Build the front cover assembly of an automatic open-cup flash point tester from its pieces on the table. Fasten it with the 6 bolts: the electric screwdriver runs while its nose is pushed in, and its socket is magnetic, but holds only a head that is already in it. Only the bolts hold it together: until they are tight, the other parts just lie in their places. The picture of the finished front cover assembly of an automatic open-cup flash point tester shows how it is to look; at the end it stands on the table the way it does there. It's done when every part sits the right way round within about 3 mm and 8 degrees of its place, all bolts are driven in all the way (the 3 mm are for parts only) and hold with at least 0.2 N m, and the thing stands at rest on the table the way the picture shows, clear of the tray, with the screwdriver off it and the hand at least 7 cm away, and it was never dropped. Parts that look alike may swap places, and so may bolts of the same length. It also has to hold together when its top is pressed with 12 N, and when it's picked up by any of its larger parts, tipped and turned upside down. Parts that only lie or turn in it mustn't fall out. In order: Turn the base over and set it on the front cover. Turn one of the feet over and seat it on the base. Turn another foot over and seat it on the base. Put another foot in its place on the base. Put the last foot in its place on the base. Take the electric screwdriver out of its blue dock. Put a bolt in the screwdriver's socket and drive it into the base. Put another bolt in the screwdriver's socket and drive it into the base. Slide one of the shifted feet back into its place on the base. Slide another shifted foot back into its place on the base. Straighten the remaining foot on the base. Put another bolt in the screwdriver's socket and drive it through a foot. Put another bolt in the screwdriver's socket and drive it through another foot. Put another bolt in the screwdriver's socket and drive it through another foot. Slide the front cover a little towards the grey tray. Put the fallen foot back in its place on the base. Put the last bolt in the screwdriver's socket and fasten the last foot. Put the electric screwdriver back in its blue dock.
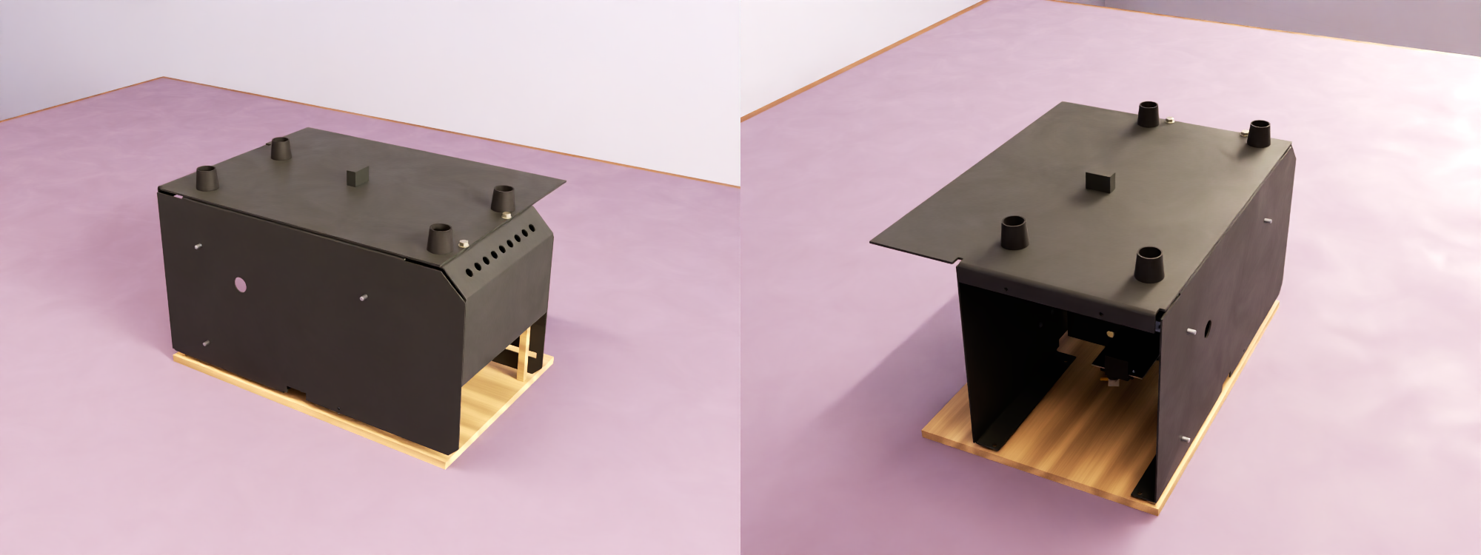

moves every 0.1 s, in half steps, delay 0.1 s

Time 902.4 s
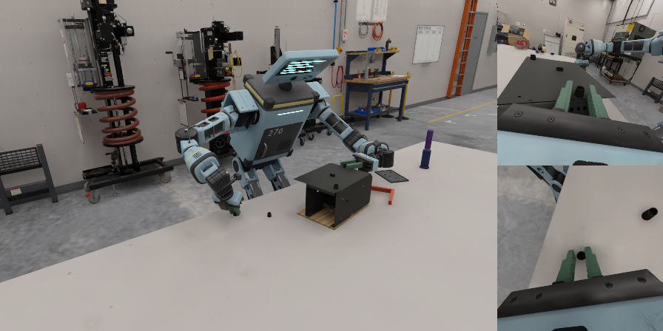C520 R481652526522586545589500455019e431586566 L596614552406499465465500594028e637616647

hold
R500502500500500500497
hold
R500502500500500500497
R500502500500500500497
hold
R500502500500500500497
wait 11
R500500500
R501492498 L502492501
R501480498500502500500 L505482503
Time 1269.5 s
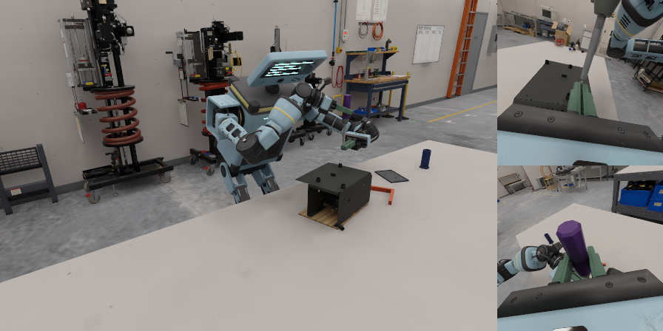C520 R603560564593538497496500400028e500587535 L598598564428514432432499573002e645611675

R500504500
R500504500
R502504501
R499504502
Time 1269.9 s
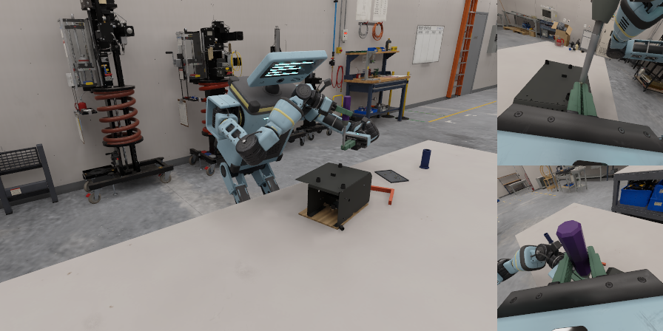C520 R603561564593538497497500400028e499588535 L598598564428514432432499573002e645611675

R499504502
R500498500
hold
hold
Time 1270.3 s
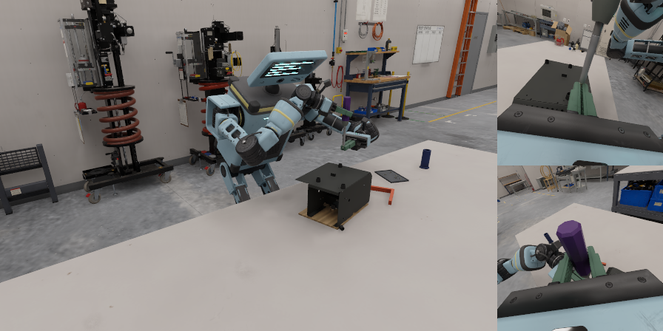C520 R603562564593538497497500400028e499588535 L598599564428514432432499573002e645611675

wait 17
R498500499
R497500498
R497502498
hold
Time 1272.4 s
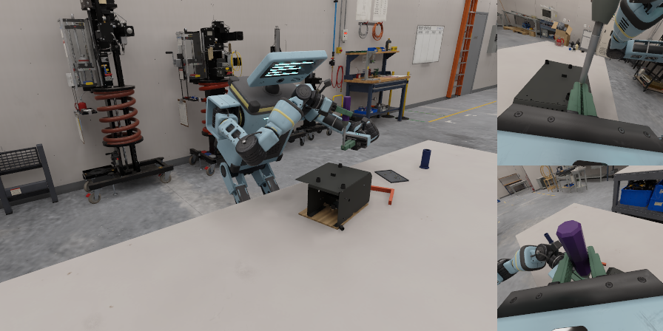C520 R603562564593537497497500400028e499588535 L598598564428514432432499573002e645611675

hold
R501502498
R502502501
hold
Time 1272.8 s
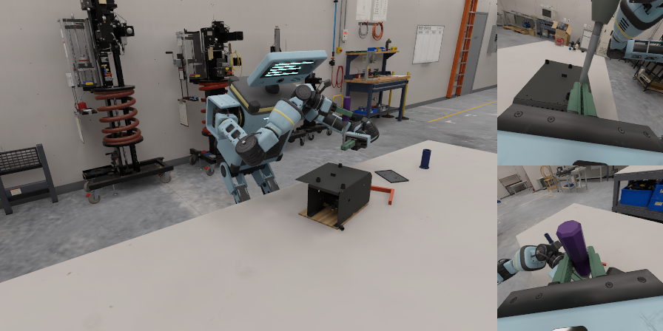C520 R603562564593537497497501400028e499589535 L598599564428514432432499573002e645611675

R498500503
R496500502
R496500499
R497500498
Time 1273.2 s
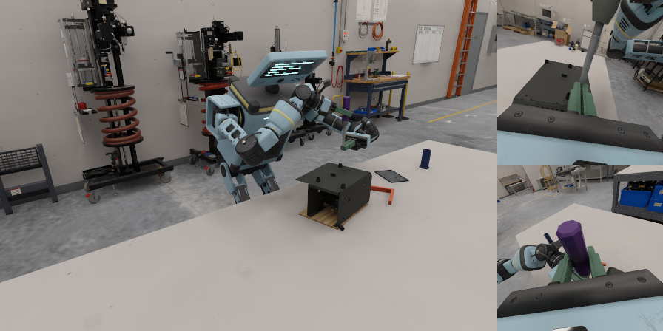C520 R603562564593537497497500400028e499589535 L597599564427514433432500573002e645611675

R498502496
R499502494
R501500496
R501500498
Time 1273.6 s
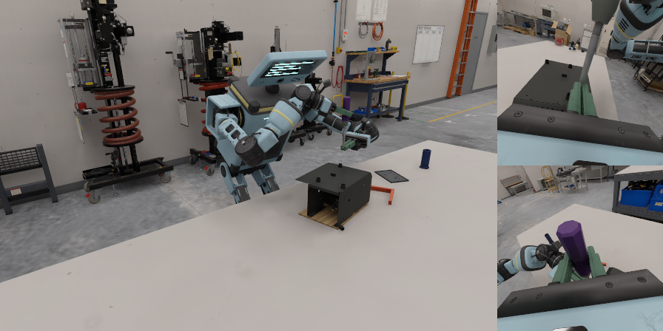C520 R603562563593537497497501400028e499589535 L597599564428514432432499573002e645611675

R502500501
R503502502
R501502503
R496500502
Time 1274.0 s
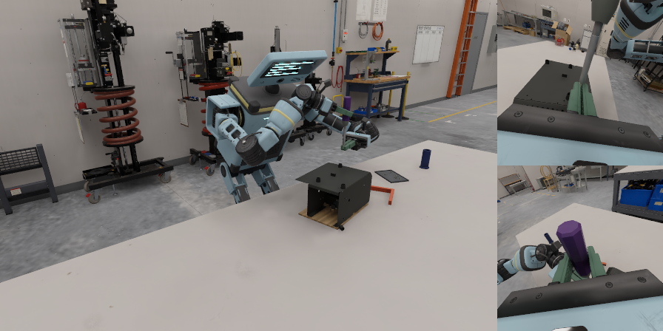C520 R603562564593538497497500400028e499589535 L598599564428514432432499573002e645611675

hold
R499500497
hold
hold
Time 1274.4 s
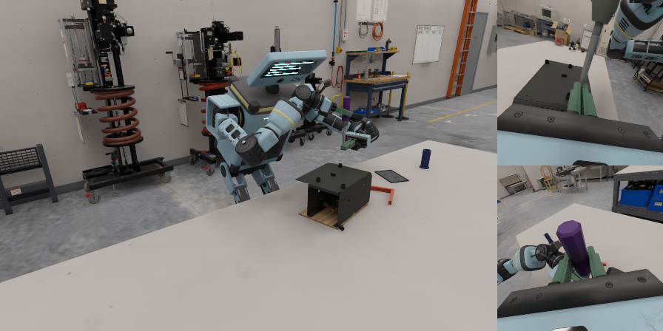C520 R603562564593537497497501400028e499589535 L598599564428514432432499573002e645611675

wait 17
R500504500
R501506503
R501508503
R502508501
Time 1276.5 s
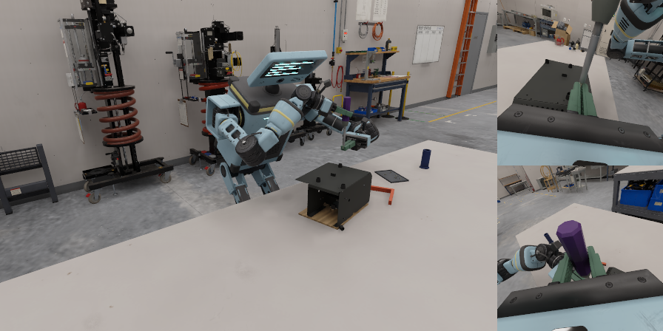C520 R603562564593537497496500400028e499589535 L598599564428514433432499573002e645611675

R502508501
R502510501
R502510501
R502508501
